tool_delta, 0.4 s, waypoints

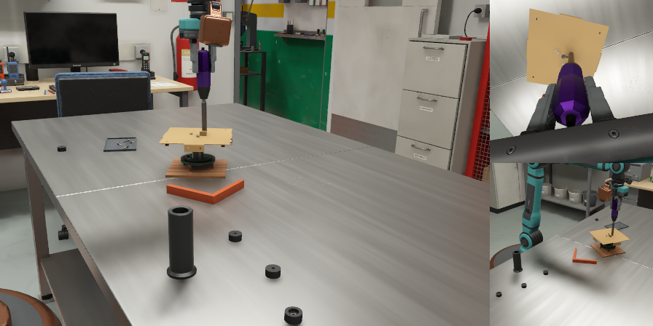R -103 129 1252, 1 100 -1, 91 -1 41, 34. Base. Camera 398, 1 29 96, 100 -2 0

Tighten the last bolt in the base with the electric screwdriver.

R501501486501501500490
